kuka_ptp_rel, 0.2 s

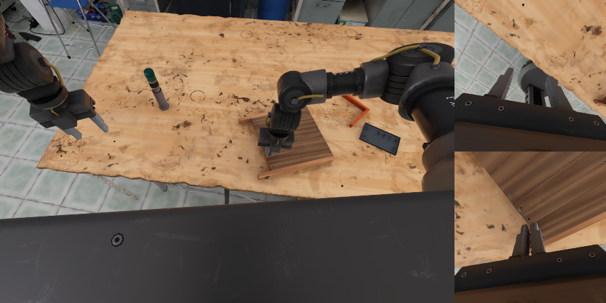R joints 74 27 -107 107 -71 -18 -2, 419 -182 68, -4 1 -100, -17 -99 -1, 6. L joints 104 55 -106 126 -82 4 -4, 419 350 268, 0 0 -100, 26 -96 0, 60. Torso joints 810. Base. Camera 112 -4 724, 44 -3 -90, -6 -100 0

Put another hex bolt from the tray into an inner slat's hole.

R: PTP_REL {A1 -0.21, A2 0.02, A3 -0.02, A4 -1.26, A5 0.64, A6 0.26, A7 -1.86}
R: GRIP(0.0)
L: PTP_REL {A1 -0.01, A2 0.04, A3 -0.01, A4 -0.05, A5 0.01, A6 -0.01, A7 -0.09}
